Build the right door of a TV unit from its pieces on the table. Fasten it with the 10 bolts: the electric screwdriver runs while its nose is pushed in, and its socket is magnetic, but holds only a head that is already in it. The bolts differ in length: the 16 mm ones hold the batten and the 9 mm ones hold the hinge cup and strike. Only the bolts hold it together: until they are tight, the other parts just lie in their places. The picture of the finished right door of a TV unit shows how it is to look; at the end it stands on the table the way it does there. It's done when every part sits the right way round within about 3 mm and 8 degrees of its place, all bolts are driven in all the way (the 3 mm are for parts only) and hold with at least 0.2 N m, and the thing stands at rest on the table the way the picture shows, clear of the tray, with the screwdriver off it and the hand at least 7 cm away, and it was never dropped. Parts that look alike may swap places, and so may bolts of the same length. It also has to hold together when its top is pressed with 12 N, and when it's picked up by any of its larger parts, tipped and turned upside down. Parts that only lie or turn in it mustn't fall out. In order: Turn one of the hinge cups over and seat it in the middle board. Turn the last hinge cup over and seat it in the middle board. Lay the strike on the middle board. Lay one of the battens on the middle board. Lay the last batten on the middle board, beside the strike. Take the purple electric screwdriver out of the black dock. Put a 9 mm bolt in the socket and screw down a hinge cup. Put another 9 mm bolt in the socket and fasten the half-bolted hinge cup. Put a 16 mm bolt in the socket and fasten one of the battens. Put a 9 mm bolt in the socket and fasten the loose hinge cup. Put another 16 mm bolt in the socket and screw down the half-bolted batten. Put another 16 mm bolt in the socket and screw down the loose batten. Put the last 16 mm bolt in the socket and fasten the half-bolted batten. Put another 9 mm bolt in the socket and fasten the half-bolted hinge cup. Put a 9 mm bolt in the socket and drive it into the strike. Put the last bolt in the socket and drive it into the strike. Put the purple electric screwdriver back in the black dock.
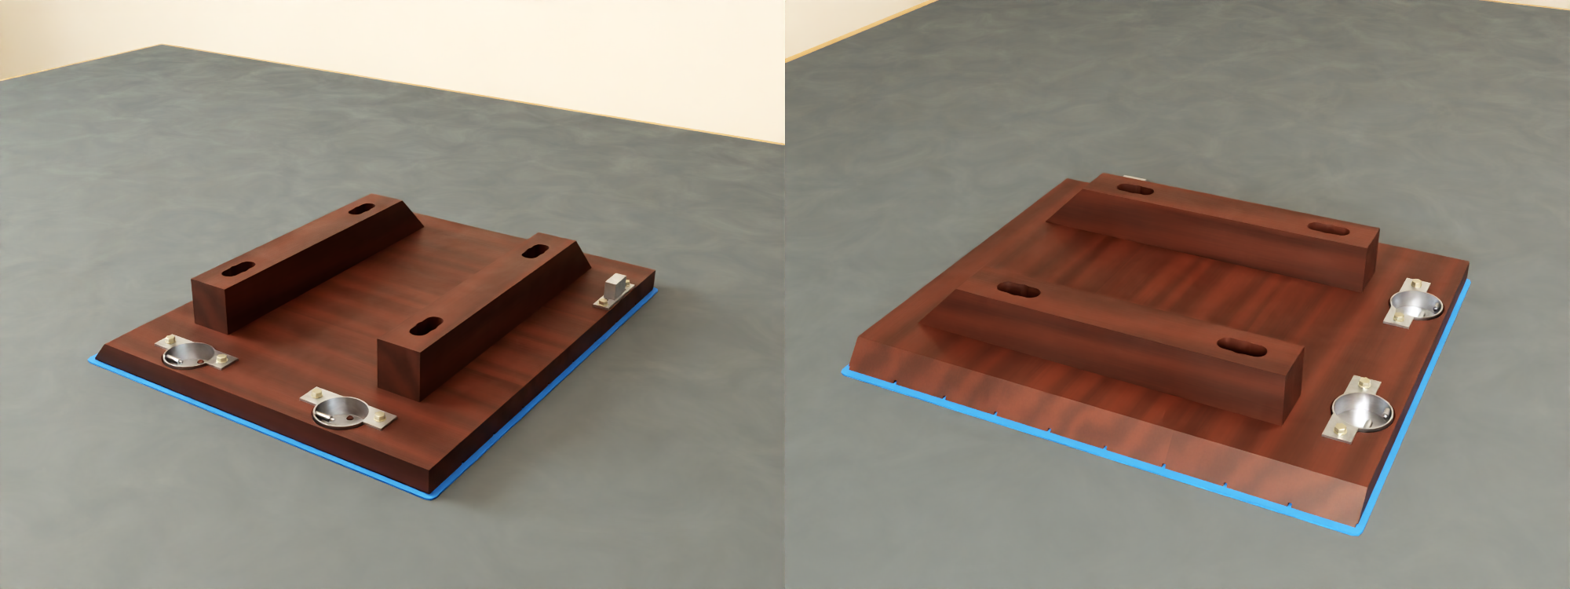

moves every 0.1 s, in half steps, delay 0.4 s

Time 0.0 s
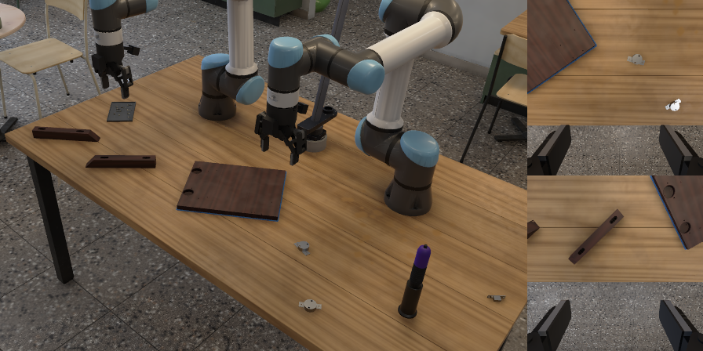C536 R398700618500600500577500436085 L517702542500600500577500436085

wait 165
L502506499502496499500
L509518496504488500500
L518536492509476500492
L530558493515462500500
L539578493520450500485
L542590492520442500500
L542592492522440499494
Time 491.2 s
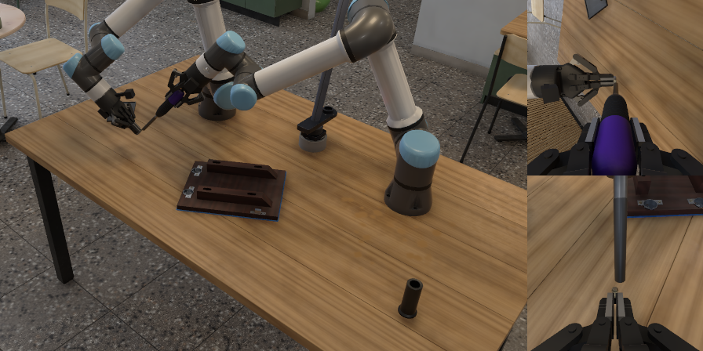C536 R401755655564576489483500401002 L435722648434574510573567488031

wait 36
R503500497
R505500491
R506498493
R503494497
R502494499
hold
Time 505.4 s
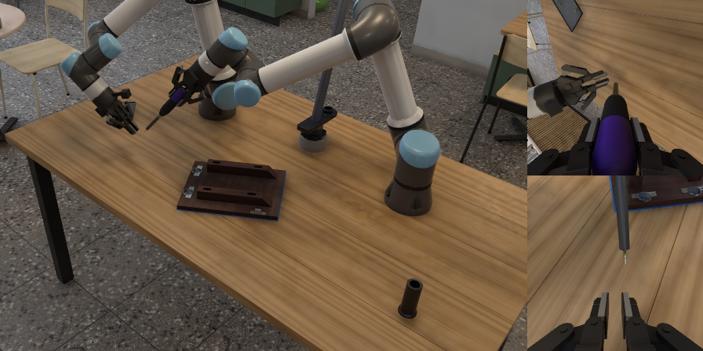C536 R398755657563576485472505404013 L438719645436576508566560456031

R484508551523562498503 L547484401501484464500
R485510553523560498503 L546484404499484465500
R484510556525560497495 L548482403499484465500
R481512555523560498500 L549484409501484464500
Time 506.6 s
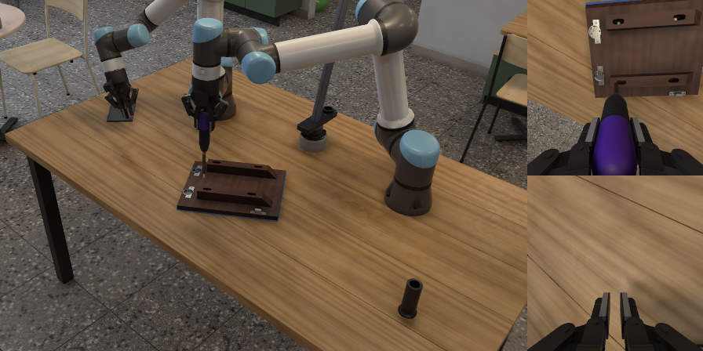C536 R386761692526588461407534515011 L466713592496600500598504483031

R480510558525560497500
R479510556525560497500
R481510555525560497500
R481508559525560497500
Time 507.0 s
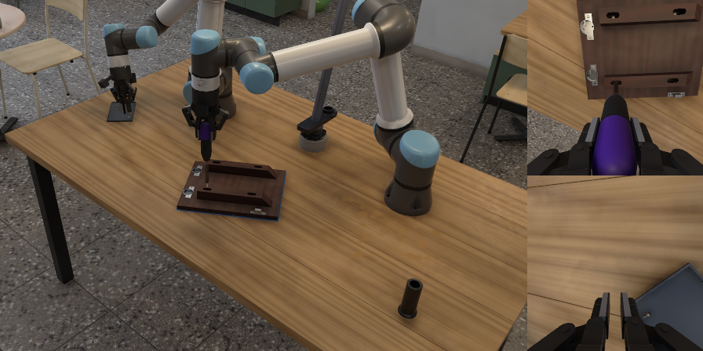C536 R382764704512594467426530560011 L466719590498600500599502483031

R483508558523558498503
R486510555523554498500
R490510544519544498495
R493506532515534500500
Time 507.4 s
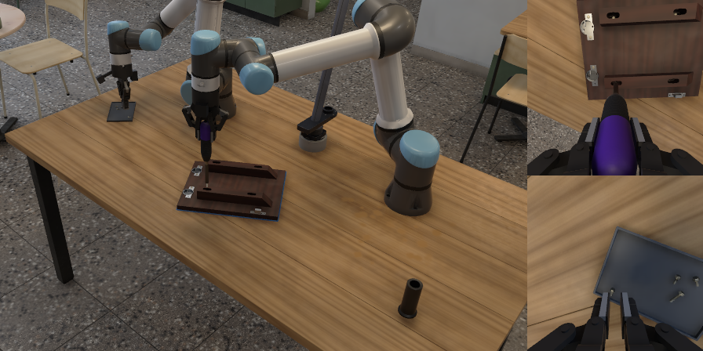C536 R378766717502598481462519591011 L466719591498600500599502483031

R495504518511520499500
R497502508506508499500
hold
R500500500500500500500
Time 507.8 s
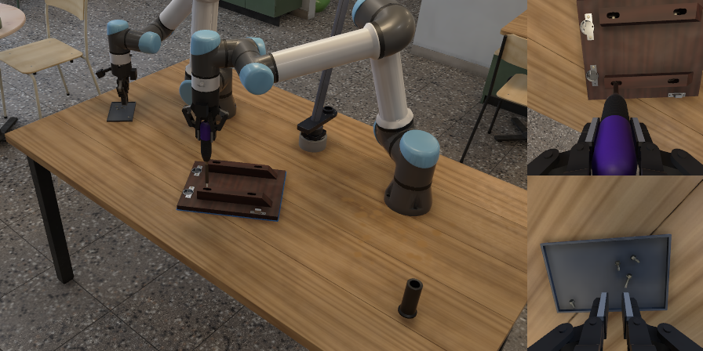C536 R375768729500600495502505600010 L466719591498600500599502483031

hold
hold
hold
hold
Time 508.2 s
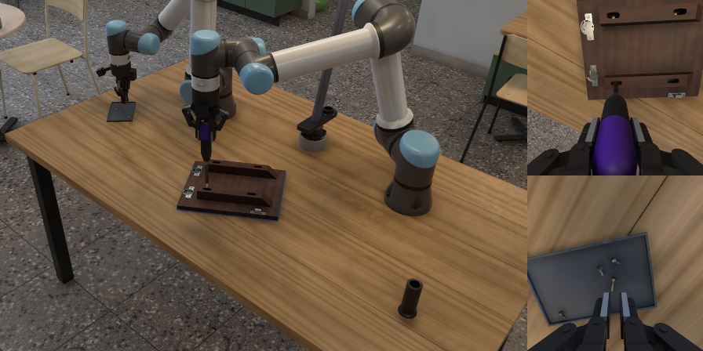C536 R374768731500600500512500599009 L466719591498600500599502483031

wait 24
L499500498
L501506497
L501512497
L501514497
L501514497
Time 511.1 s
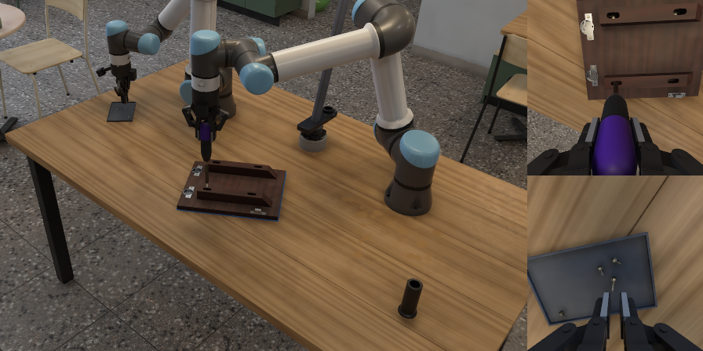C536 R374768731500600500512500599009 L466719591498600500599502483031

L501512497
L500510500
L500506500
L500504500
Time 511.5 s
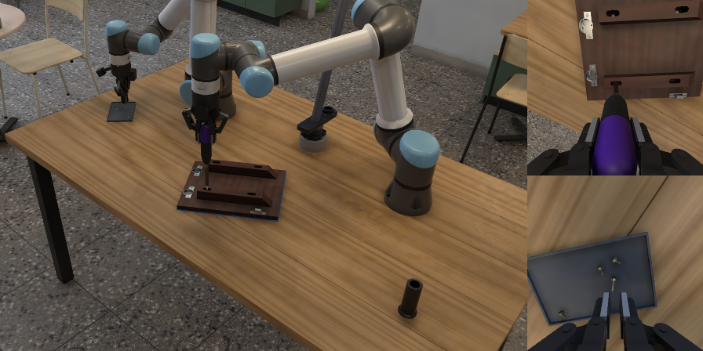C536 R374768731500600500512500599009 L466721590498600500599502483031

L500504500
L500504500
L500504500
L500504500
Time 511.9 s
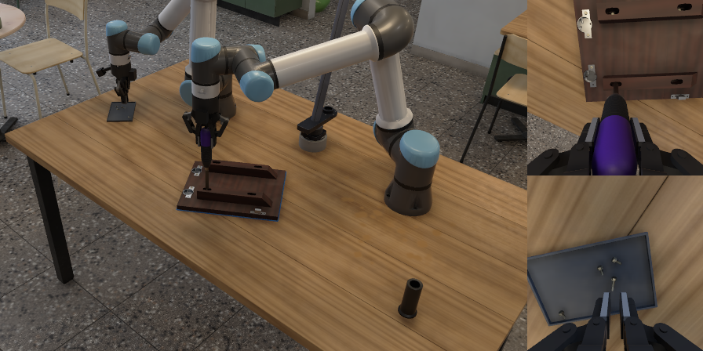C536 R374768731500600500512500599009 L466724590498600500599502483031

L500504500
L500504500
L500504500
L500504500
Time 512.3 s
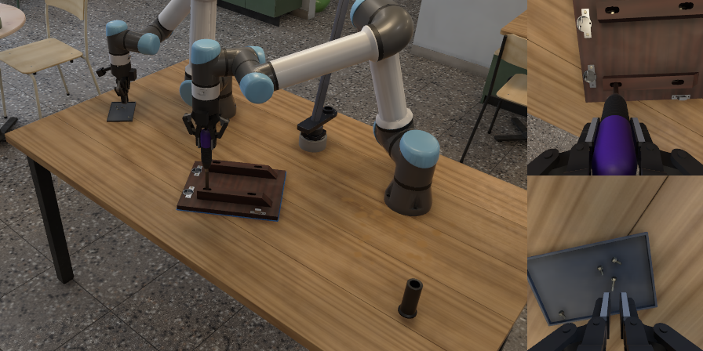C536 R374768731500600500512500599009 L466725590498600500599502483031

L500504500
L500502500
L500500500
hold
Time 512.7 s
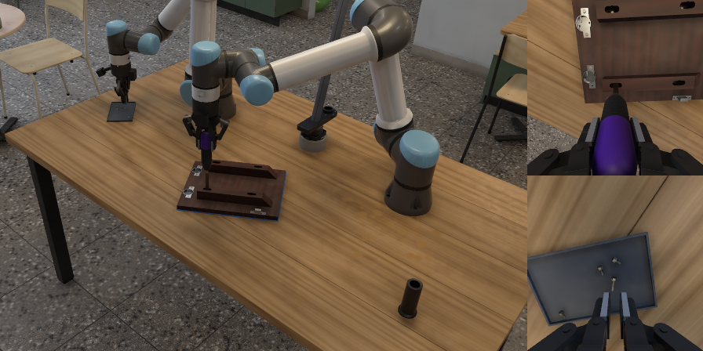C536 R374768731500600500512500599009 L466727590498600500599502483031

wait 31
L500502500
L500506500
L500510500
L500510500
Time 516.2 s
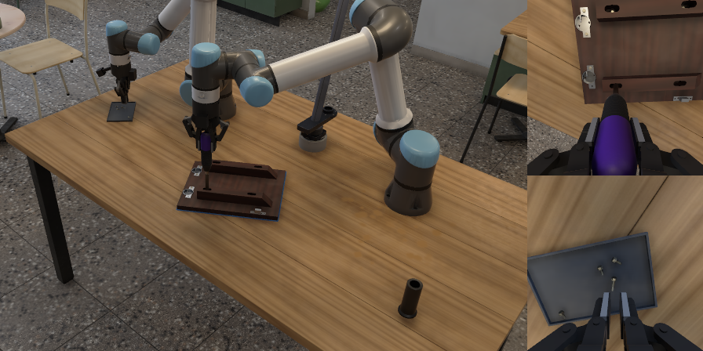C536 R374768731500600500512500599009 L466728590498600500599502483031

L500510500
hold
hold
hold
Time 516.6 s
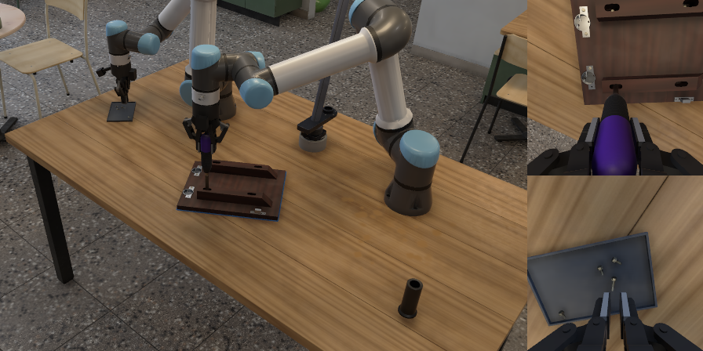C536 R374768731500600500512500599009 L466729590498600500599502483031

hold
L500508500
R499500498 L500510500
R499506498500498500500 L500510500
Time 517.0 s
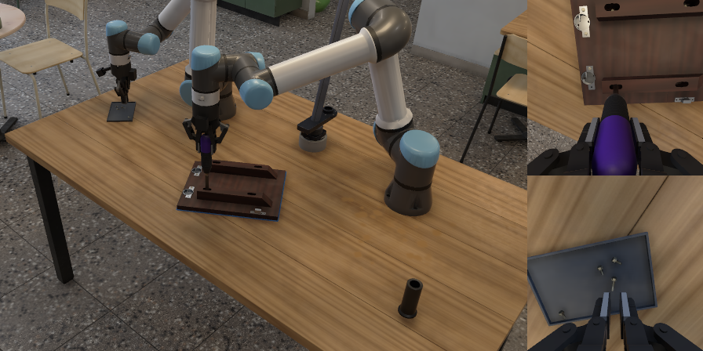C536 R374768731500600500512500599009 L466729590498600500599502483031

R499512498 L500510500
R502518499500496500500
R502520499 L500510500
R500518500
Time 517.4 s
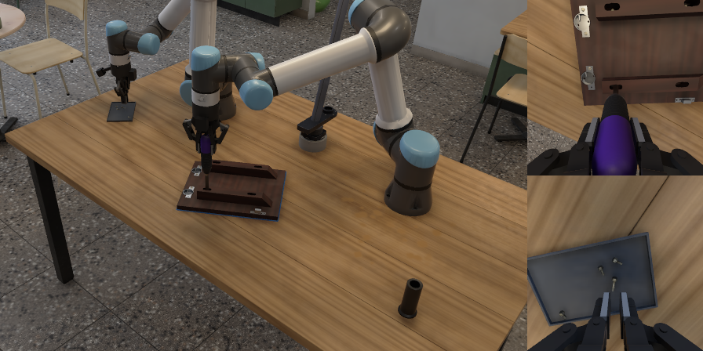C536 R374768731500600500511500599009 L466730590498600500599502483031

R500514500 L502512499
R500510500
R500508500
R497506499
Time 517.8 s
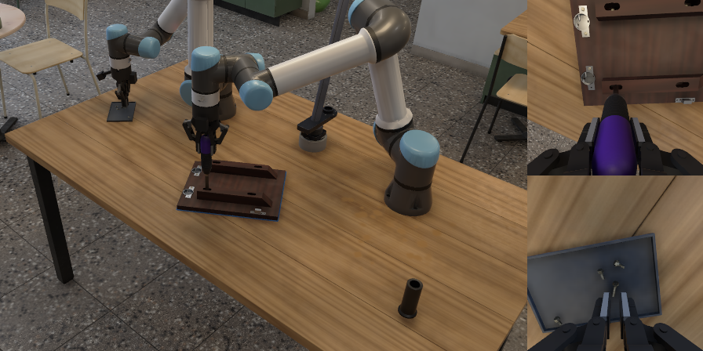C536 R374772731500600500509500600009 L466730590498600500599501483031

hold
R499502498
hold
R500502500500500500495
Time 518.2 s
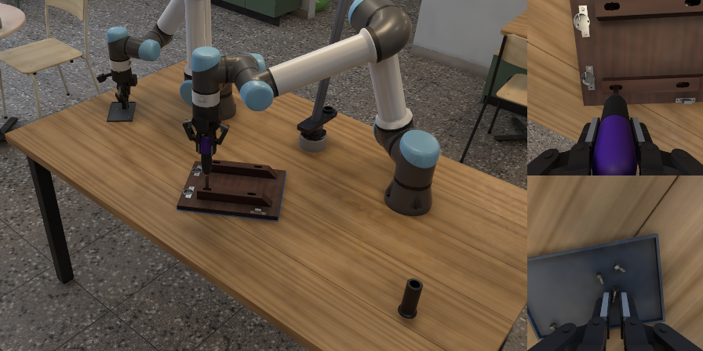C536 R374774731500600500509500600009 L466730590498600500599502483031

R500502500500500500495 L500512500
hold
hold
hold
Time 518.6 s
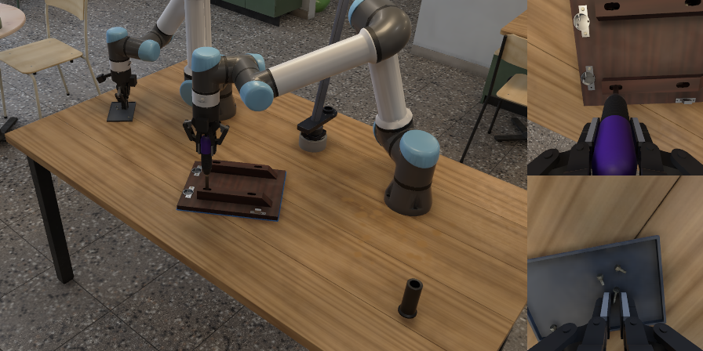C536 R374774731500600500509500600009 L466731590498600500599502483031

hold
hold
hold
hold
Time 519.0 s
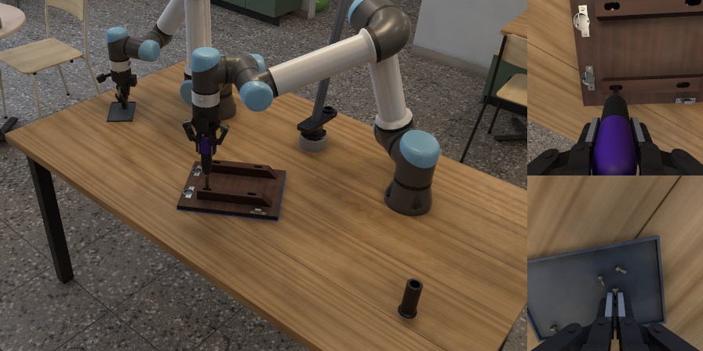C536 R374774731500600500509500600002 L466731590498600500599502483031

hold
L500512500
hold
hold
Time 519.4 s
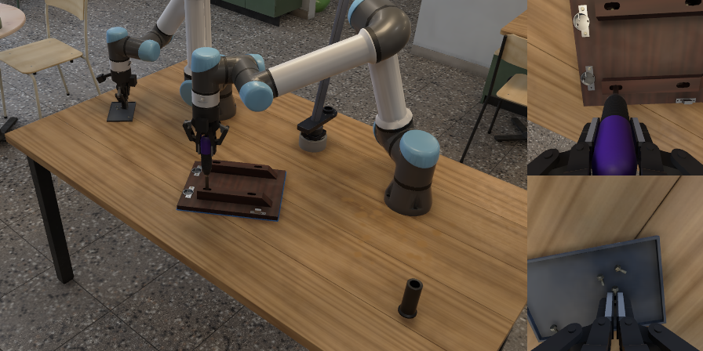C536 R374774731500600500509500600002 L466731590498600500599502483031

hold
hold
hold
hold
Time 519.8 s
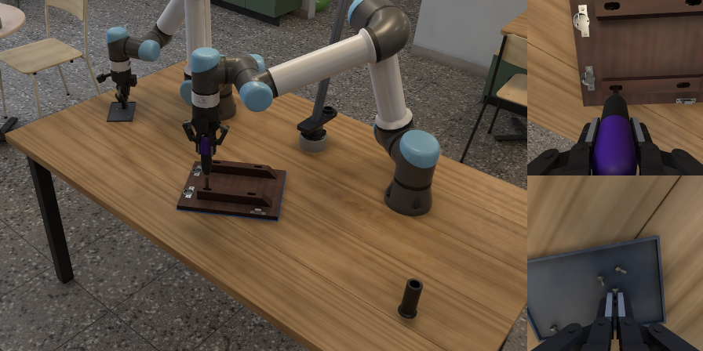C536 R374774731500600500509500600002 L466731590498600500599501483031

hold
L500512500
hold
hold
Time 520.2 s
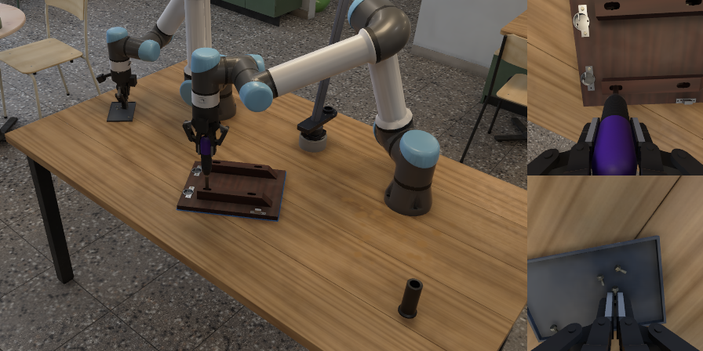C536 R374774731500600500509500600002 L466731590498600500599501483031

hold
hold
hold
L502512499
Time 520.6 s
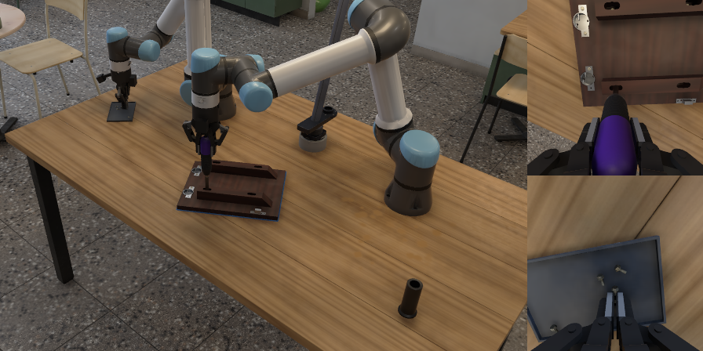C536 R374774731500600500509500600002 L466731590499600500599501483031

hold
hold
hold
hold
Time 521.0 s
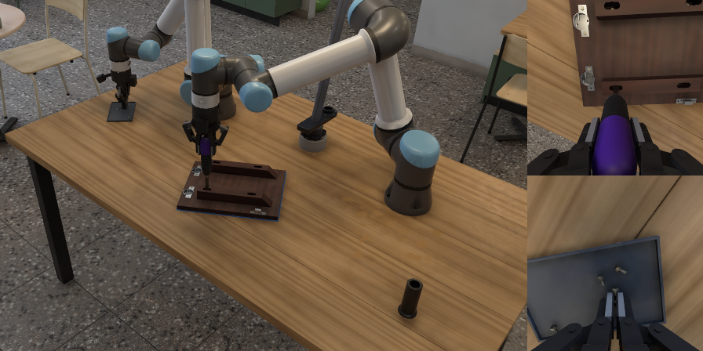C536 R374774731500600500509500600002 L466731590499600500599501483031

hold
hold
hold
hold
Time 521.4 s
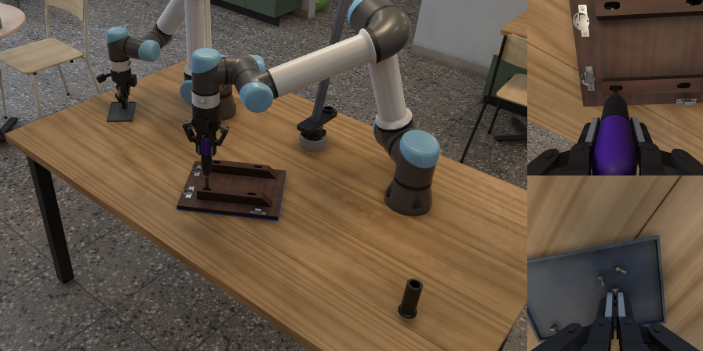C536 R374774731500600500509500600002 L466731590498600500599502483031

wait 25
L501510502
R500498500 L501506502
R501492497500498500500 L501500502
R503484492497490499500 L500484500
R505482482494480501500 L498470501
R509484467487468501500 L496452506501500502500
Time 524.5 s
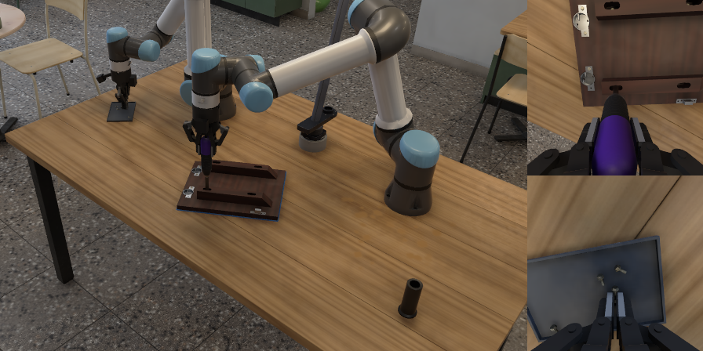C536 R374774731500600500509500600002 L466731590498600500599502483031

R512488455481456502500 L491446515500500504500
R514490449479446503500 L481456535503500512500
R516490444477440502500 L471472553504500518500
R517488442477438502500 L463488572503500525500
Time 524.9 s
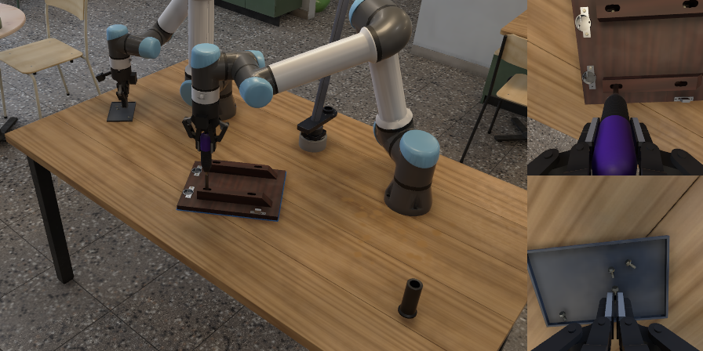C536 R375771728500600497498503600002 L466727590498600500599502483031

R518488443475438503500 L458500585505500531500
R518490443475440503500 L454504592506500532500
R519492445477440502500 L453504590504500533500
R519490445477438502500 L453504590504500533500
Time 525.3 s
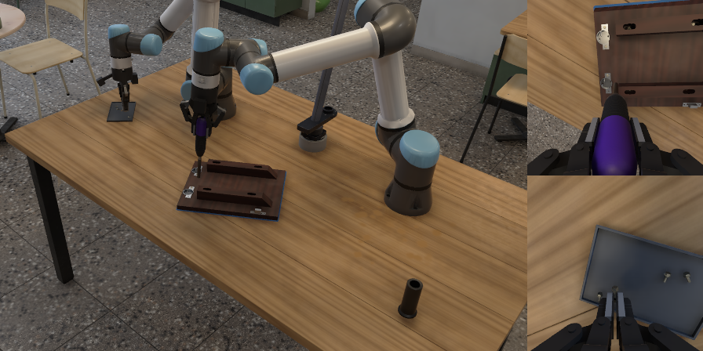C536 R378769716502598482459517589002 L461719599488599501598512483031

R519488445476438500500 L452504592507500534500
R521490444476440500500 L452504588507500534500
R520492442475438503500 L455506584505500535500
R520490442475438503500 L455502580504500533500
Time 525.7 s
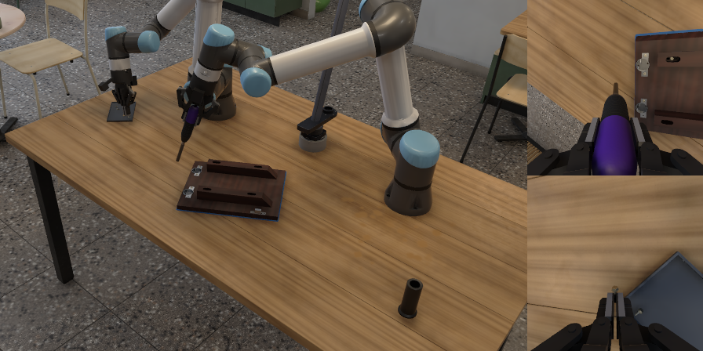C536 R382767704512594469423528558002 L451720618466594504593535484031

R522488443476438500500 L459504574504500529500
R523488441476440500500 L469502556504500522500
R523490441474438501500 L478502539503500516500
R522490442475438503500 L489500518
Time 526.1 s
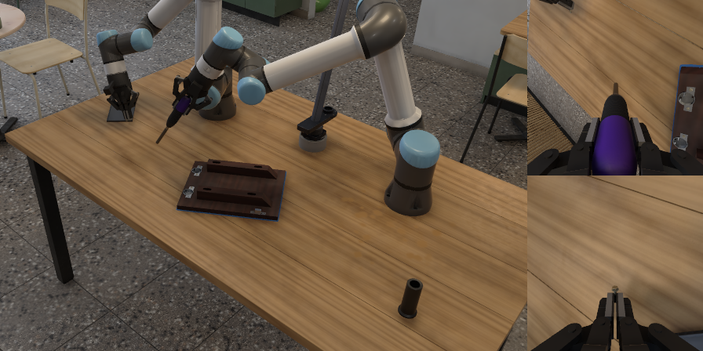C536 R386765692526589462406533512002 L441721637444583508582556486031

R520488442477440502500
R516490444477440502500
R515492447476440500500
R518494448476438500500
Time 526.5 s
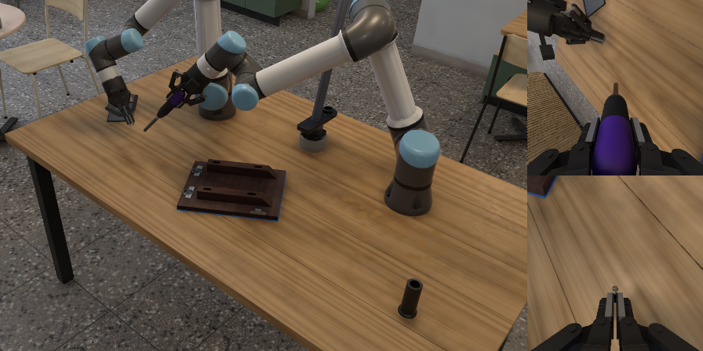C536 R391762679542583463412529464002 L435722648434574509573567488031

R520494451477440502500
R520492453477442502500
R522488457481448502500
R521484464485458500500
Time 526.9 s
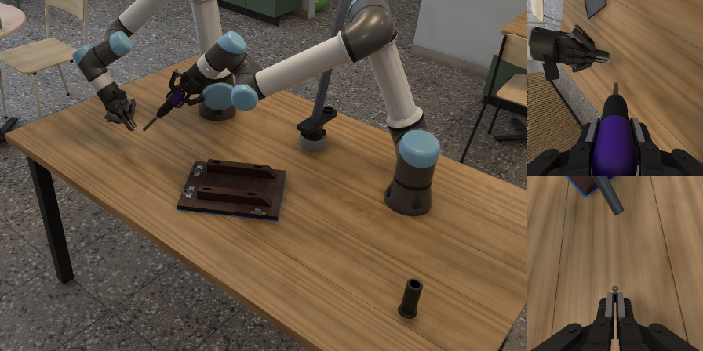C536 R395760667556578472437518424002 L435722648433574509573567488031

R520482476489472501500
R515484484494486501500
R510486493
hold
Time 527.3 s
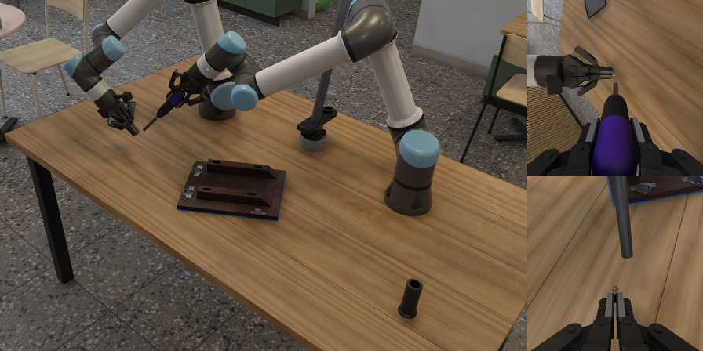C536 R399758658563576486473504404002 L435722648433574509573567488031

hold
R500500500499500498500
R500500500
hold
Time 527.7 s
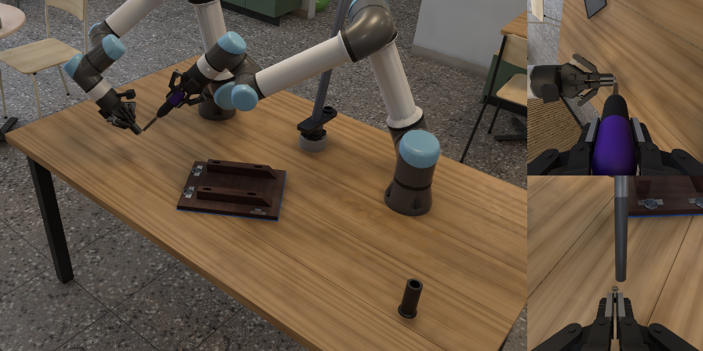C536 R402755655564576489483500401002 L435722648433574509573567488031

hold
hold
hold
hold
hold
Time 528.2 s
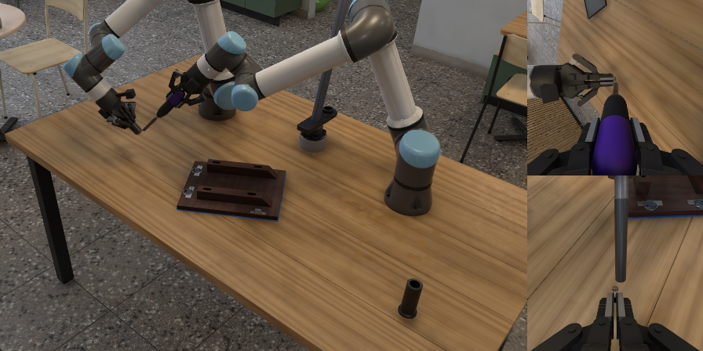C536 R402755655565576489483500401002 L435722648433574509573567488031

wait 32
R501500497
R503500492
R505500491
R504496494
R504496498
R504496498
hold
R502496499
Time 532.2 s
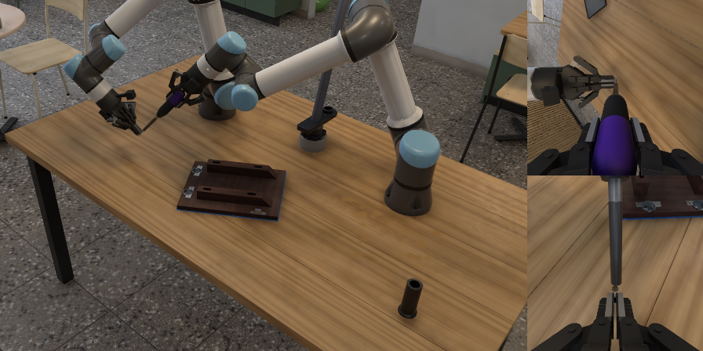C536 R403755653565576489483500401002 L435722648433574509573567488031

R503496501
hold
R503498501
hold
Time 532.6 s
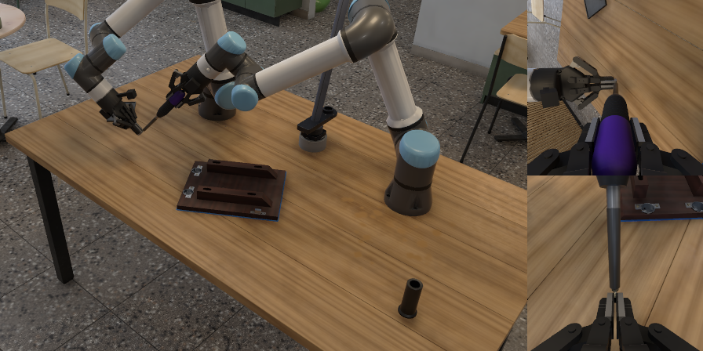C536 R403754653564576489483500401002 L435722648433574509573567488031

hold
hold
hold
hold
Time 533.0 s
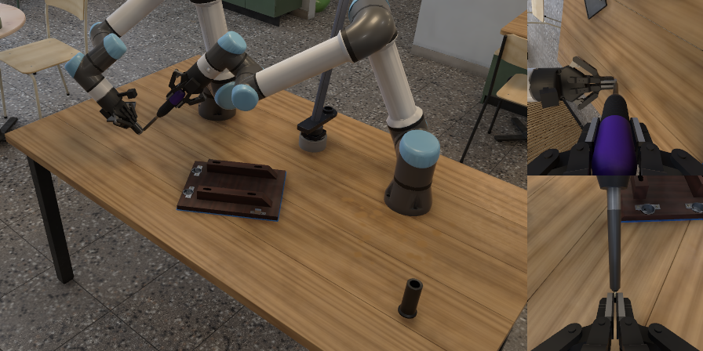C536 R403754653564576489483500401002 L435722648433574510573567488031

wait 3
R502500499
L497500499496504502500
L497500499488514503500
R503498501 L499500498480524505500
L500500500476526505500
L499500503474526505500
R502500499 L499500503474528505500
L498500501474528505500
